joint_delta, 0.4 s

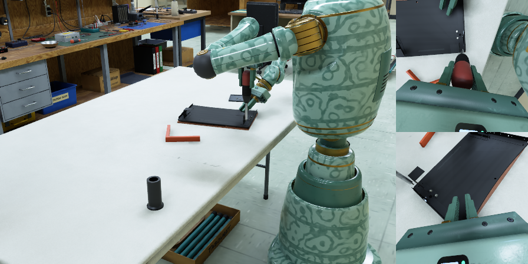R joints 84 41 -127 119 -3 -32 -88, 406 -56 31, 38 66 -64, 86 -50 0, 16. L joints 79 26 -75 130 130 -134 54, 336 75 189, 0 0 -100, -100 9 0, 36. Torso joints 296. Base. Camera -323 1530 648, 48 -79 -38, -86 -51 -2

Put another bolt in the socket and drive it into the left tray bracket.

R498499500496499501500500 L495502500500495501497490 B500500500
